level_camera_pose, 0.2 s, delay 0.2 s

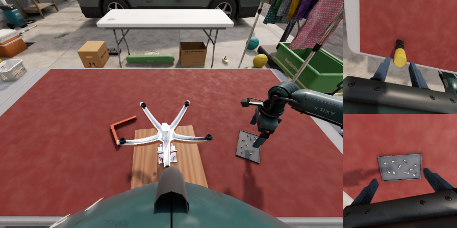R 343 500 359, 0 100 0, 27 0 96, 110. L -705 350 197, 0 100 0, 100 0 0, 46. Base. Head 0 47. Camera 598, 0 73 68, 100 0 0
R586625340500600500527500596110 L324587299500600500600500500046 B500500500 E500500

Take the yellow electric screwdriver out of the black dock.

L324601298500600500600500500042
